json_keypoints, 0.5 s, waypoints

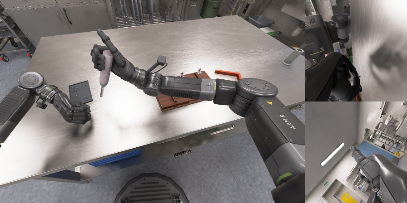R 464 153 275, -50 76 42, 86 43 27, 0, tips 66 95 79, 22 45 79, 5 43 78, -11 39 74, -29 48 76. L 434 228 28, 20 -79 -57, 97 25 -1, 0, tips 18 -38 106, 19 -51 108, 7 -43 71, -10 -40 63, -21 -39 57. Base. Camera 157 -3 490, 58 -5 -81, -6 -100 1
{"right": {"points": [524.5, 62.5, 225.2, 455.7, 149.1, 272.8, 473.0, 157.6, 278.1], "thumb": [66.4, 94.7, 79.5], "index": [21.8, 45.5, 79.3], "middle": [4.7, 43.2, 77.6], "ring": [-11.3, 39.1, 74.3], "little": [-28.9, 47.7, 76.3]}, "left": {"points": [409.9, 323.5, 97.0, 444.1, 230.7, 28.3, 424.7, 225.6, 28.4], "thumb": [17.9, -38.2, 106.3], "index": [19.2, -51.2, 107.9], "middle": [6.6, -43.2, 71.4], "ring": [-10.2, -40.1, 63.4], "little": [-21.4, -39.4, 57.0]}, "base": [0.0, 0.0, 0.000]}

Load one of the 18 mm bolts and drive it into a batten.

{"right": {"points": [524.5, 63.7, 208.0, 455.2, 150.2, 255.0, 472.4, 158.7, 260.4], "thumb": [63.8, 95.8, 79.9], "index": [21.7, 44.3, 73.3], "middle": [4.7, 43.5, 71.7], "ring": [-11.3, 38.9, 68.7], "little": [-28.9, 46.7, 74.3]}, "left": {"points": [409.9, 323.6, 96.9, 444.0, 230.7, 28.2, 424.6, 225.7, 28.3], "thumb": [17.3, -38.9, 106.3], "index": [19.0, -49.9, 107.1], "middle": [6.5, -43.2, 71.8], "ring": [-10.3, -40.1, 63.9], "little": [-20.9, -39.5, 57.4]}, "base": [0.0, -0.1, 0.000]}
